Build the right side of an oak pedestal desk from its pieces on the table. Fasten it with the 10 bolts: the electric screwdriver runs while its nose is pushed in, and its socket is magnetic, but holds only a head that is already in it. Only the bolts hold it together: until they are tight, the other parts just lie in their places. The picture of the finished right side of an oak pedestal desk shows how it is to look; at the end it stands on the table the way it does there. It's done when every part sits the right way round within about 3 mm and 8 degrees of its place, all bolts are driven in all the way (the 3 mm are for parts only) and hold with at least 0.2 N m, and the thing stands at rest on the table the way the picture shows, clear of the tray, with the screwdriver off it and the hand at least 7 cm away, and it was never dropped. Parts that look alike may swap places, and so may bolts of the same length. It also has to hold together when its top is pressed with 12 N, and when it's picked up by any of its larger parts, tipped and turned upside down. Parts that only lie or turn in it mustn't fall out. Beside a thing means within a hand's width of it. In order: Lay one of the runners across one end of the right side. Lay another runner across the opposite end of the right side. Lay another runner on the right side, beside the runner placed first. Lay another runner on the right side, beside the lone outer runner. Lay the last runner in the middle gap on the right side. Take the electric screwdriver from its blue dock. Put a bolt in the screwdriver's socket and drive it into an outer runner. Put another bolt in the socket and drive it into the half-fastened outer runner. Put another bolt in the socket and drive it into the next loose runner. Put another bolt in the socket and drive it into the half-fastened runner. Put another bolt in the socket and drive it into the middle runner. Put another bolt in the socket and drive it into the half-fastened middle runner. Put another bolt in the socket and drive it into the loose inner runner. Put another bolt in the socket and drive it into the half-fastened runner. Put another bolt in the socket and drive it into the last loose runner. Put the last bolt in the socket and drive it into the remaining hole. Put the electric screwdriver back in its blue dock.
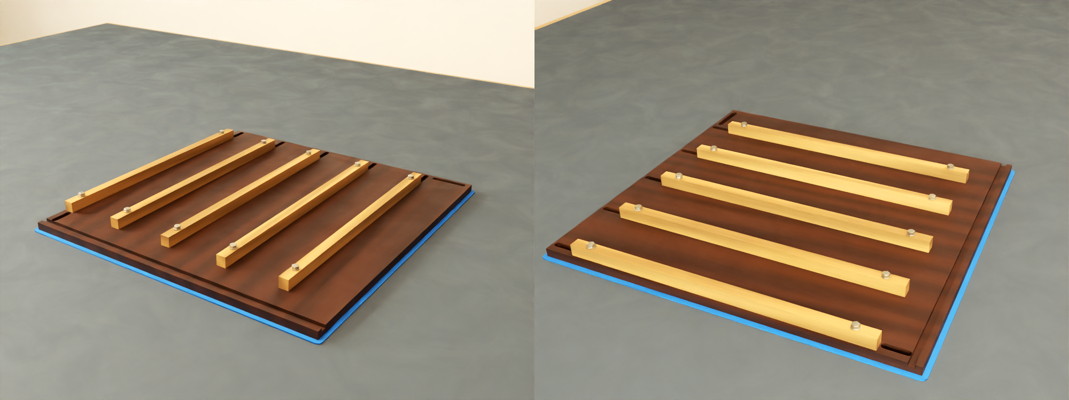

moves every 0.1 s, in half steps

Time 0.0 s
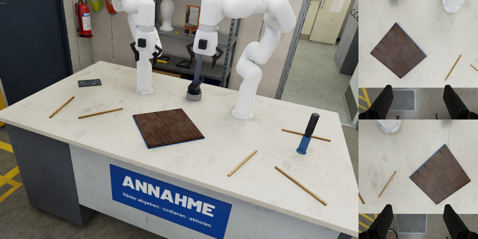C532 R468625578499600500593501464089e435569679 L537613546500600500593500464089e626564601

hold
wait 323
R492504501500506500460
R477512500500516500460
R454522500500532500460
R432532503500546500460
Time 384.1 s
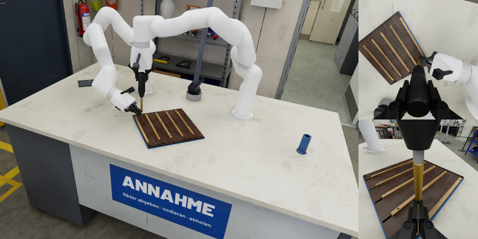C532 R461690563585542467464500407002e398593659 L465640563500600499401501515035e569579586

L502500501500488500500
L500500500500512500500
L500500497501526498500
L500500497500530500500
L501502498500514500500
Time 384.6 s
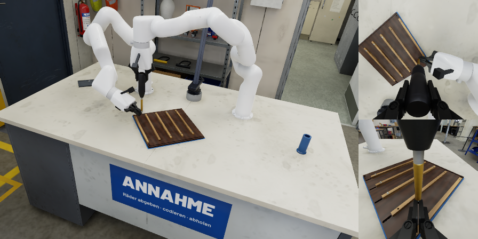C532 R461690563585542467464500407002e398593659 L465640563501600499402501521035e568579585

L500500503500490500500
L500500503500482500500
L500498500
hold
L500498500
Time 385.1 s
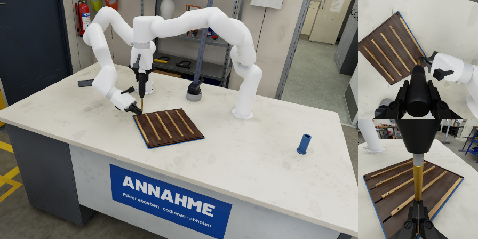C532 R461690563585541467464500407002e398593659 L465641563501600499402501517035e569579585

hold
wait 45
R500500500500500500514
R500500500500500500503
R496498502
R482492506
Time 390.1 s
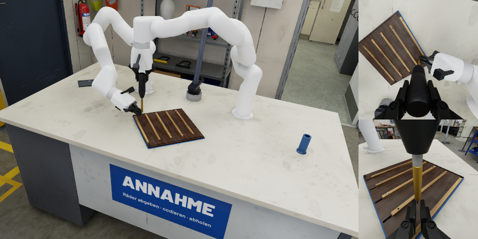C532 R461690564585541467464500407008e398593659 L465641563501600499402501518035e569579585

R463484514503502500500e521474519
R443476527514508498500
R434472539528514497500 L502498497
R435478548542522495500 L510498485500502500500
R442486551555530492500e580434504 L519500466500504500500
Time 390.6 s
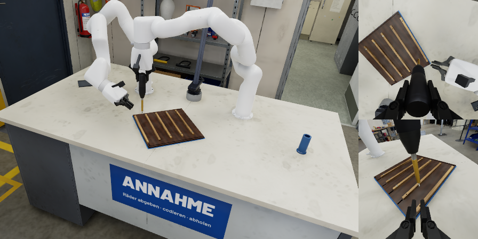C532 R447684571582546467455517413008e410581666 L466641562501600499402501518035e569579585

R444490552560536491500 L532504446500506500500
R445488551559538493500 L539508437500508500500
R445490551559540493500 L543506432500508500500
R449488549555540492500e592462460 L545504433500508500500
R449486552553542491500 L545504433500508500500
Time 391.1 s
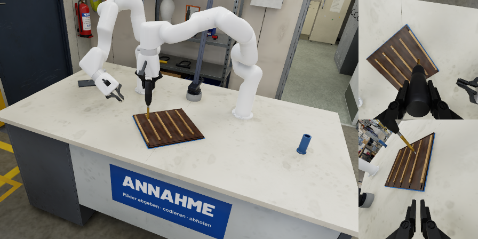C532 R432681585573559467432559455008e435567661 L476643546501600499403501525035e575575582

R445486554555546492500 L547506433500510500500
R445488554552546492500 L546506435500510500500
R444490552549548493500e562500444 L545508436499510502500
R444490555546550493500 L540508440500508500500
R444490555546552493500e530506468 L536508444498506499500
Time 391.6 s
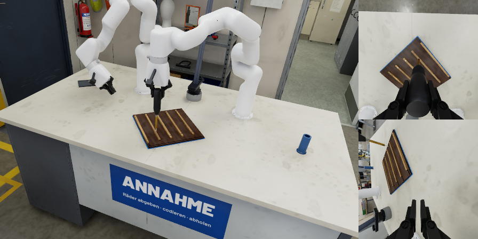C532 R417678600562571467431570519008e456565644 L487645528500600499406501534035e581573579

R444492555546552493500 L526506460498504499500
R448496561545554492500 L514500478500504500500
R449498562542556492500
R452502564538556494500
R453504567538558494500 L500498500
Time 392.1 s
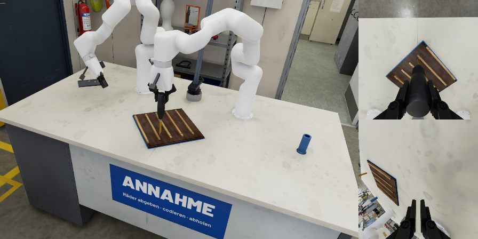C532 R405677614552579468456557570008e460567637 L491646522501600499407501536035e582573578

R459508569537558496500e498506480
R456510572535560494500
R455510577532562495500
R456510575529562495500
R455512577529564495500
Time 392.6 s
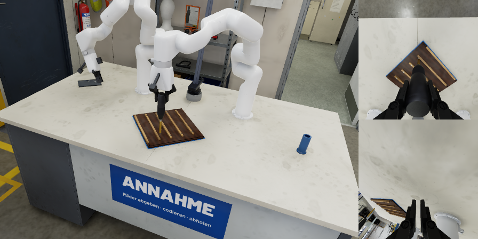C532 R392679636537587468513529595008e456568633 L491646522501600499407501536035e582573578

R457514578527564495500
R458516579525564497500
R460518580522566497500
R460518580520566498500
R460518583518568496500
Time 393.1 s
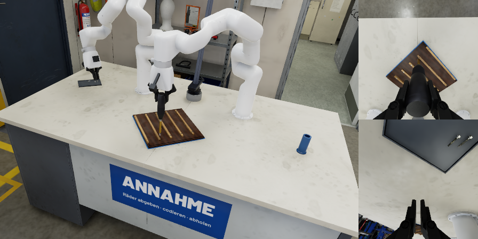C532 R382683655524592470563509577008e446569634 L491646522501600499407501536035e582573578

R460518580515566497500
R465518574512562497500
R471522566511554499500
R478534544507536501500
R485544526504522501500
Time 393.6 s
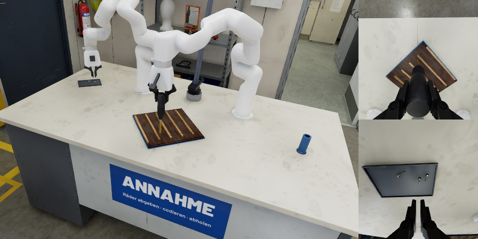C532 R372690675510595471595499530008e434571638 L491646522501600499407501536035e582573578

R495542509
R498528503502502501500
R500514500
hold
hold
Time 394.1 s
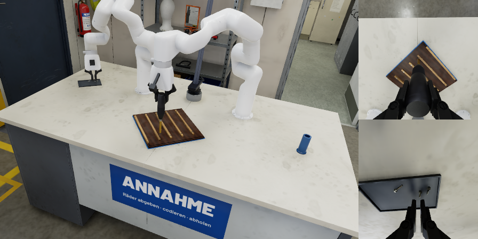C532 R372696677509596472596499526008e428573637 L491646522501600499407501536035e582573578

R500500500
hold
hold
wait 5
L499498502
L496500502
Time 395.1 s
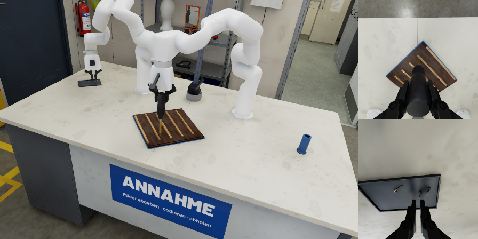C532 R372696677508596472596499526008e428573637 L491646522501600499407501536035e582573578

L493502502
L493504502
L496504502
L499504502
L499506502
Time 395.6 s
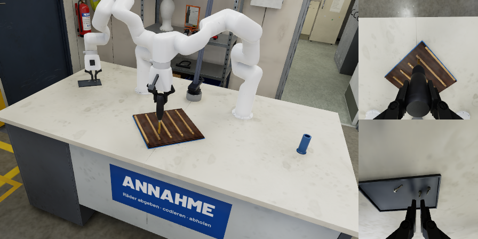C532 R372696677508596472596499526008e428573637 L490648523501600499407501536035e581574578

L500508500
L500506500
L501502498
L501500498
hold
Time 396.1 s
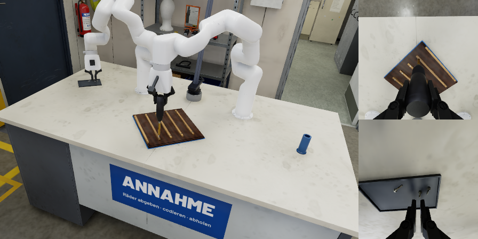C532 R372696677508596472596499526008e428573637 L490650523501600499407501536035e581574578

L500500500
hold
L500500500
L500502500
hold
L502504501
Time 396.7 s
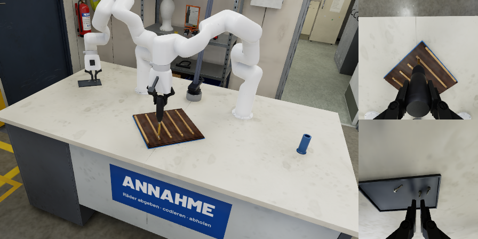C532 R372696677508596472596499526008e428573637 L490651523501600499407501536035e581574577

L500504500
L499504502
L497502500
L499502502
L500502500
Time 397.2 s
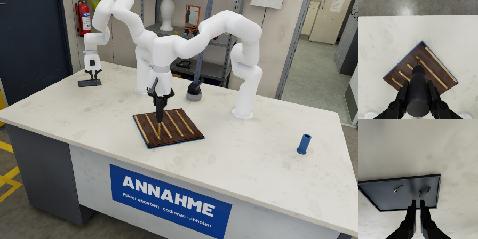C532 R372696677508596472596499526008e428573637 L490652523501600499407501536035e580574577

L500502500
hold
L500502500
L500502500
L500504500
hold
hold
L500498500
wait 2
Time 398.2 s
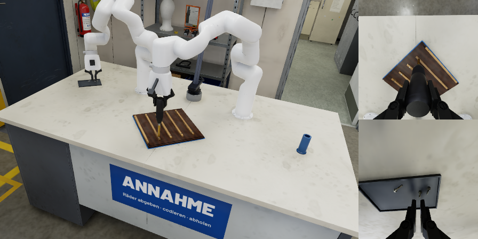C532 R372696677508596472596499526008e428573637 L490653523501600499407501536035e580574577

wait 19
R502504501500504500500
R503512502500508500500 L502498501
R505516504500508500500 L502500501
R503514502500506500500
R500510500 L499500502
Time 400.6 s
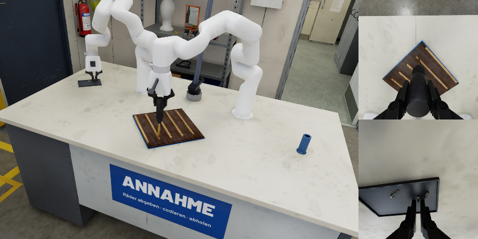C532 R372699677507596471598499522008e427574637 L490653523501600498407501536035e581574577

L498500499
R500502500500500500492
L500500497
L501498498
L502498497
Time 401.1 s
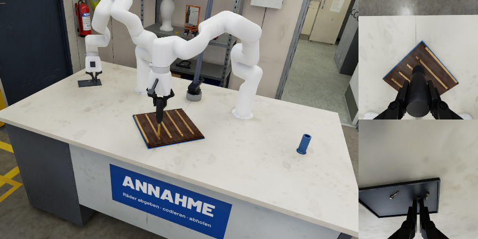C532 R372699677507596471598499521002e426574637 L490653523501600499407501536035e580574577

L503498500
L500500500
hold
hold
hold
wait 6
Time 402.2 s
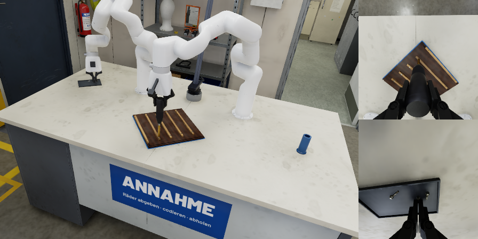C532 R372699677507596471598499521002e426574637 L490653523501600499407501536035e580574577

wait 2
R502498501
R500482500 L502504501
R498462499500498500500 L500508503
R502448491499488502500 L502510504
R513448474497476500500 L502512504
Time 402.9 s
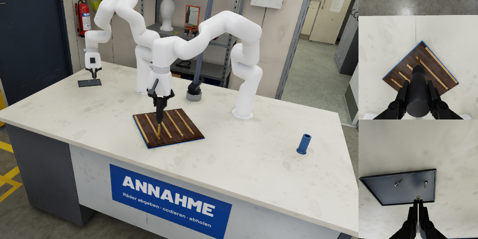C532 R372692677507596471597500525002e433571639 L490653523501600498407501536035e580574577

R523458452494458501500e554484496
R530470432492440501500
R535480423489432501500 L502510501
R535480423486432502500
R539482421483432502500
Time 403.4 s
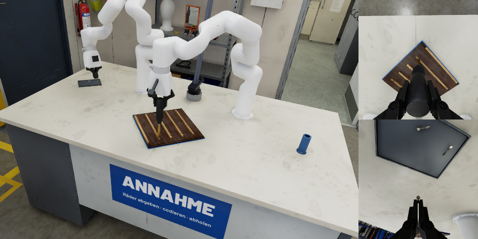C532 R381684658521593471568507573002e446568636 L490653523501600498407501536035e580574577

R543482419480430502500 L502510501
R541482418478432503500
R540482420476434504500
R541482418473434505500 L502510501
R543486416472434503500
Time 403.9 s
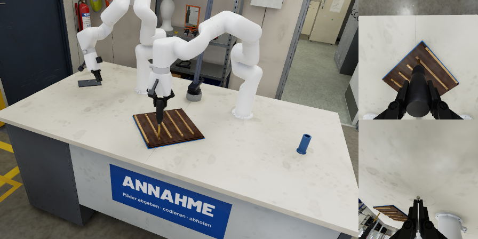C532 R392679637536588470513527595002e457568632 L490654523501600498407501536035e580574577

R542488424469438504500
R544490425469438504500
R541492428466440504500
R542492426463440504500
R545494433462444506500
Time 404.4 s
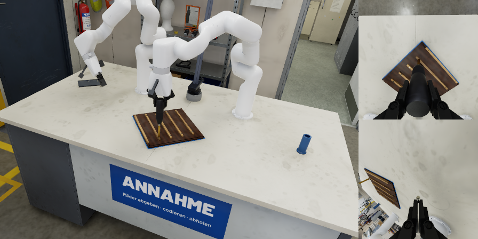C532 R402677619549582469465551579002e460567636 L490654523501600498407501536035e580574577

R549498434461442505500e495490529
R551504438458444505500
R551506438457444507500
R553508442457448507500
R552508447455450505500
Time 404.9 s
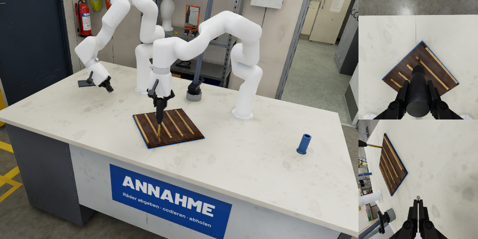C532 R416678601562571468431569521002e457565644 L490654523501600498407501536035e580574577

R552510449452450506500
R555512446449450506500
R555512446449454506500e421506565
R552512447448456508500
R552512447447458509500
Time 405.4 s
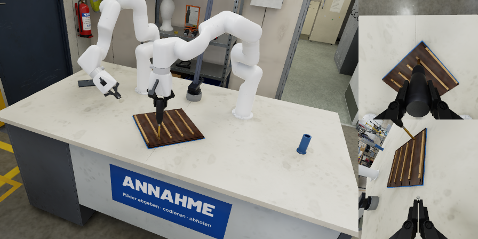C532 R430681588573560467431563463002e437566660 L490654523501600498407501536035e581574577

R554512448445460508500
R555510449444460507500
R555510449442462506500e412552515
R554510448441464507500
R554514451443468508500
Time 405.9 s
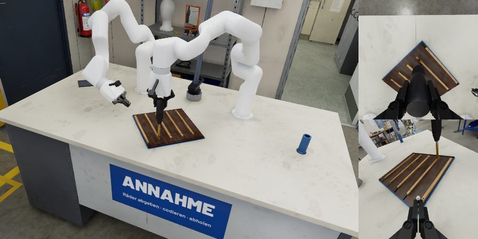C532 R446684572583546467454521414002e412579666 L490654523501600498407501536035e581574577

R550516455454476507500
R550518463466484504500
R546518470480492502500e467536474
R539518480492498501500
R534516486
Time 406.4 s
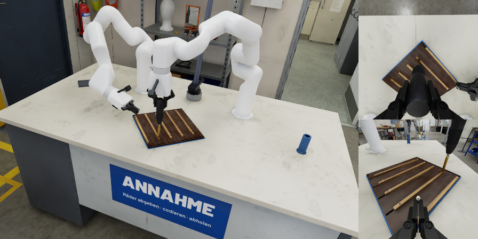C532 R457688564585541467464500407002e399592661 L490654523501600498407501536035e580574577

R523514490
R514506495
hold
hold
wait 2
L502508501
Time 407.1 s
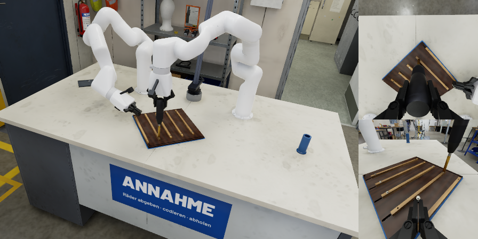C532 R460690563585541467464500407002e398594659 L490654523501600498407501536035e580574577

hold
hold
hold
hold
hold
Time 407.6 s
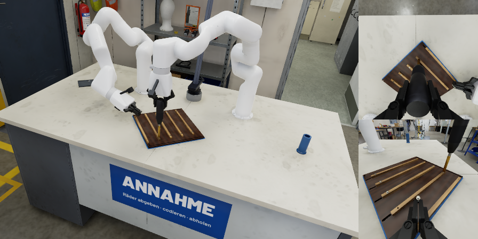C532 R460690563585541467464500407002e398594659 L490654523501600498407501536035e581574577

hold
hold
hold
hold
hold
hold
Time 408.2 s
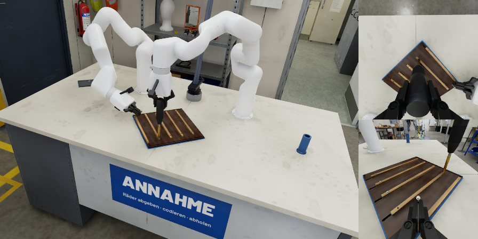C532 R460690563585541467464500407002e398594659 L490654523501600498407501536035e581574577

hold
hold
hold
hold
hold
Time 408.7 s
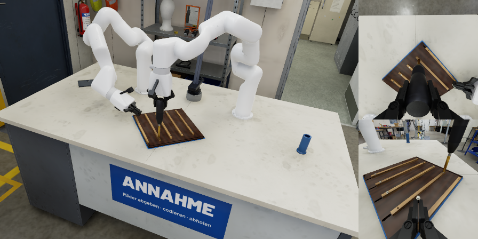C532 R460690563585541467464500407002e398594659 L490654523501600498407501536035e581574577

hold
hold
hold
hold
hold
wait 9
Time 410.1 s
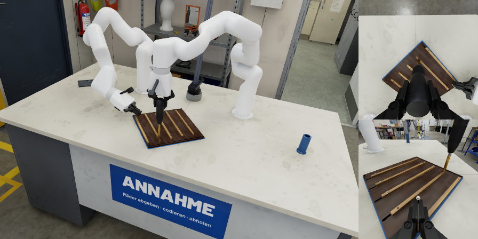C532 R460690563585541467464500407002e398594659 L490654523501600498407501536035e581574577

hold
hold
hold
hold
hold
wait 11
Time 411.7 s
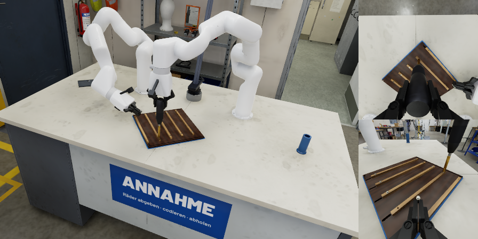C532 R460690563585541467464500407002e398594659 L490654523501600498407501536035e581574577

hold
hold
hold
hold
hold
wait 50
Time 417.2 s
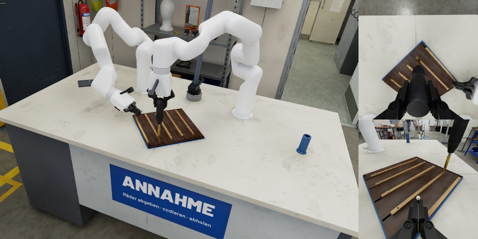C532 R460690563585541467464500407002e398594659 L490654523501600498407501536035e581574577

hold
hold
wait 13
R504502498502500504500
R510504497504500511500
R519506495506500518500
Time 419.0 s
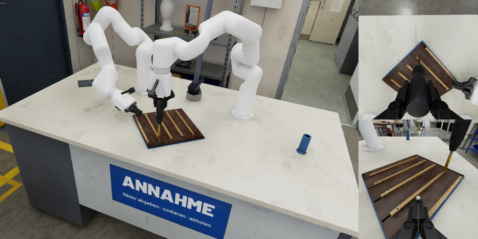C532 R462691563583546468464500407002e399592658 L490654523501600498407501536035e581574577

R523508493509500525500
R525506491510500526500
R522506494510500523500
R517508495505500517500
R514510498503500510500
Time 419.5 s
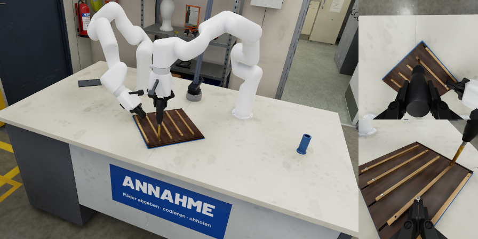C532 R467692561573562472464500407002e407584651 L490654523501600498407501536035e580574577

R507512501502502507500
R507512501
R504512501
R503510502
R502506501
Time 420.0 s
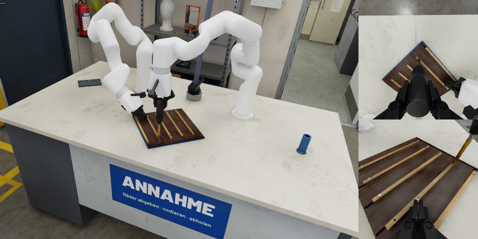C532 R469695561571564472464500407002e407585648 L490654523501600498407501536035e581574577

hold
hold
R500500500
hold
hold
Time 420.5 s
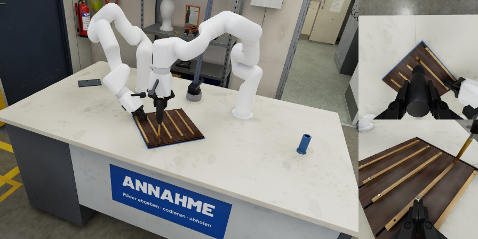C532 R469696562571564472464500407002e407585648 L490654523501600498407501536035e581574577

hold
hold
hold
hold
hold
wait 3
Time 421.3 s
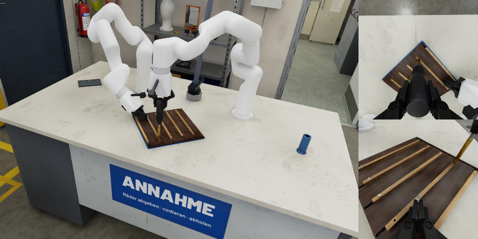C532 R469696562571564472464500407002e407585648 L490654523501600498407501536035e581574577

hold
hold
hold
hold
hold
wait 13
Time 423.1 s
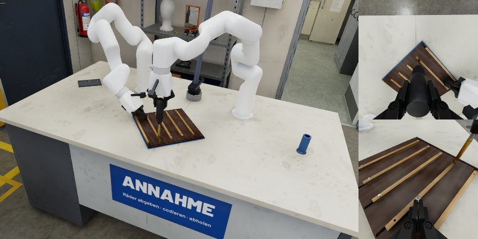C532 R469696562571564472464500407002e407585648 L490654523501600498407501536035e581574577

hold
hold
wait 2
R503500500
hold
hold
